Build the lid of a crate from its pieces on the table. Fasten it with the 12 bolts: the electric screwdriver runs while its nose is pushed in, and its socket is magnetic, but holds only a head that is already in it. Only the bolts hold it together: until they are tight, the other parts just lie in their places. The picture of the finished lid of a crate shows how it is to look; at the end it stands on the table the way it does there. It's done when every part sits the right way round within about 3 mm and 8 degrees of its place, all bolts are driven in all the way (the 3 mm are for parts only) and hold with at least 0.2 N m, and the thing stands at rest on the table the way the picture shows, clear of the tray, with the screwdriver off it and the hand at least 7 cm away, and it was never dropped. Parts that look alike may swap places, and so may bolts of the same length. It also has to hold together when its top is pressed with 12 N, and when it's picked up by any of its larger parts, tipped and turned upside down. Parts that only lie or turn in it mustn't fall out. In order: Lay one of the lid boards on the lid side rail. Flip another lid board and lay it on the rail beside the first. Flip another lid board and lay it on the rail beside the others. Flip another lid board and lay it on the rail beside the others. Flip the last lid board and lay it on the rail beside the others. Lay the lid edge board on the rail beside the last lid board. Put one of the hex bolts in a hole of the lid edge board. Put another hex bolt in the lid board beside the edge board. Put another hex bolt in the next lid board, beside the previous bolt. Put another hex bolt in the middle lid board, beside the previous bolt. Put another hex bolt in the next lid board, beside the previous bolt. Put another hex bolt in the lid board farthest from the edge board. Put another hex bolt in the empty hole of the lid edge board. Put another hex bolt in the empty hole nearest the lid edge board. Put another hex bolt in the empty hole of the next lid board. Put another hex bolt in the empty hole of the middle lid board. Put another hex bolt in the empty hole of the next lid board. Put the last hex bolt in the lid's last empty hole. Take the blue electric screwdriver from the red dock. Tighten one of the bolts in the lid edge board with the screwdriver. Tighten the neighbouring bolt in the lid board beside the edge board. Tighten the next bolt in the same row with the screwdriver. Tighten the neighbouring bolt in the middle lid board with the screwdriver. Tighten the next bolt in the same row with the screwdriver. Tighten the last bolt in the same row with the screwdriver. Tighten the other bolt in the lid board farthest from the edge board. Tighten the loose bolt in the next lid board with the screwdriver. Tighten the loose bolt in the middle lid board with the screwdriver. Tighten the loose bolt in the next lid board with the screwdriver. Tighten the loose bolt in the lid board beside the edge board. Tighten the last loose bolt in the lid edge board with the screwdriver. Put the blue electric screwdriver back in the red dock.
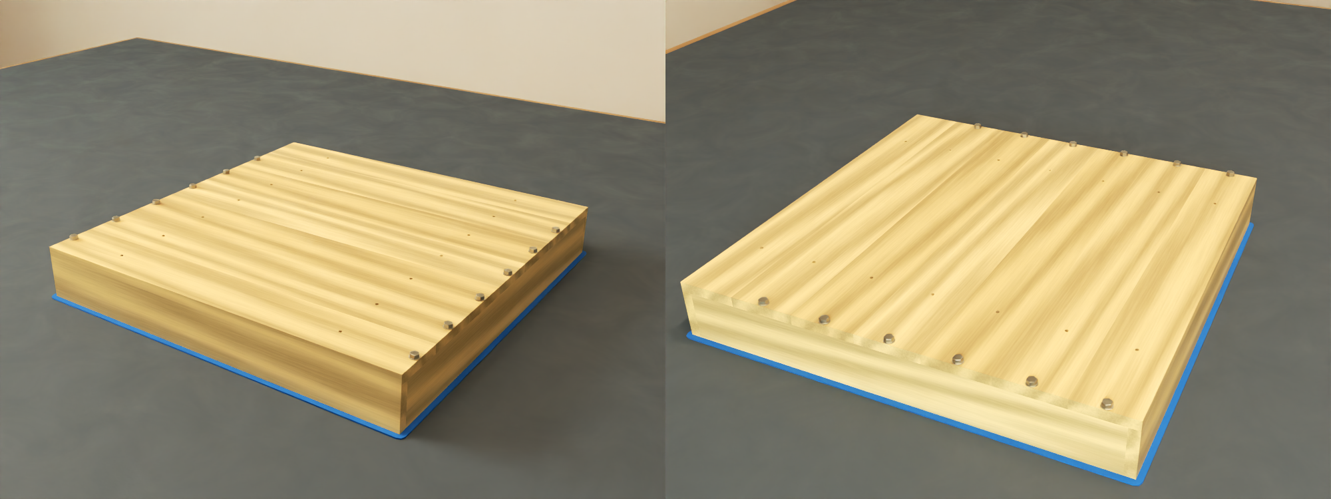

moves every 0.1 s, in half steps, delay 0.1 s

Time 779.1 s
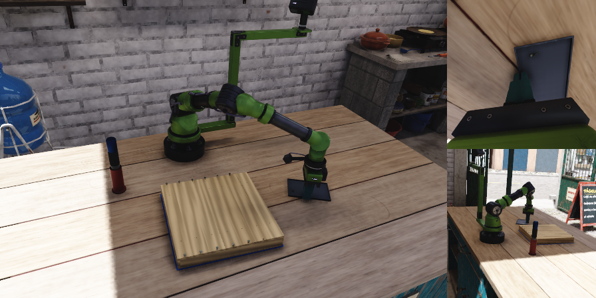C533 R581683466500600499514501599003e510598476

R511504512502520499500
R514504518502524499500
R517504518502526499500
R518502520501528497500
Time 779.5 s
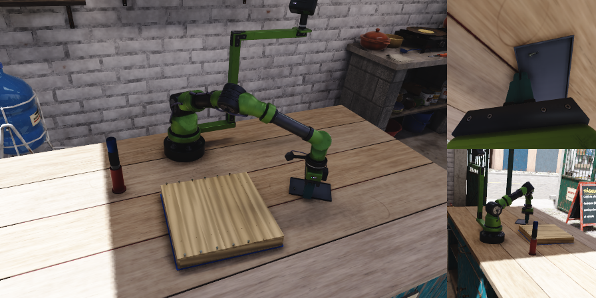C533 R583684467499600499525501597003e511598477

R518502520501526497500
R515502519502524499500
R513502516502520499500
R509502513502516499500
